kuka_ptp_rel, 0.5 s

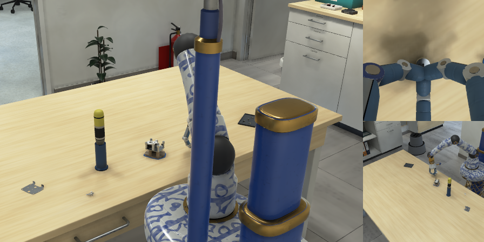R joints 17 43 -28 98 32 57 -89, 437 -243 30, -5 21 -98, 88 46 6, 0, tips 0 -6 133, 6 3 134, -7 4 134. Torso joints 455. Base. Camera -746 758 884, 71 -56 -43, -61 -79 3

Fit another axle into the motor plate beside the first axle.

PTP_REL {A1 -3.47, A2 -6.32, A3 -1.87, A4 0.45, A5 -3.85, A6 3.60, A7 4.32}
